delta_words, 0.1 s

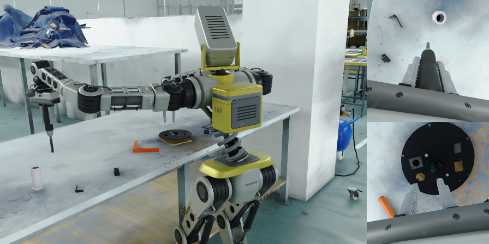R -92 536 1942, 0 100 0, 100 0 0, 35. L -551 383 1433, 1 100 2, -89 0 45, 31. Base. Camera 649, -1 27 96, 100 3 0

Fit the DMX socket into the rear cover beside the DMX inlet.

R right 0 L left 32 up 1 near 32 ccw 8 close 31
